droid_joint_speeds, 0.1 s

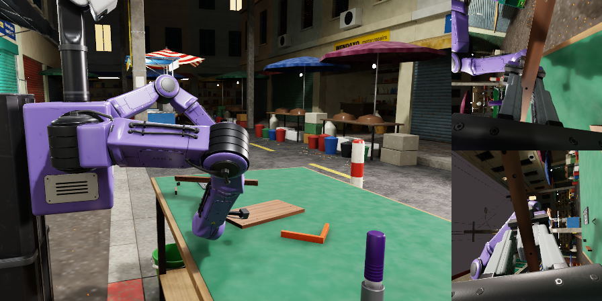R joints 91 21 43 107 -96 81 -137, 472 75 925, 48 82 31, 15 27 -95, 35. L joints 121 19 12 85 68 -104 -18, 454 117 933, -49 -82 -31, 15 27 -95, 18. Torso joints 700. Base. Camera 147 -970 1203, 30 94 -15, 95 -30 0

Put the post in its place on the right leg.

[-0.01, 0.21, -0.14, 0.16, -0.24, 0.10, -0.04, 0.63, 0.02, -0.19, -0.15, -0.25, -0.13, 0.10, 0.31, 1.00, 0.000, 0.000, 0.000, 0.00]
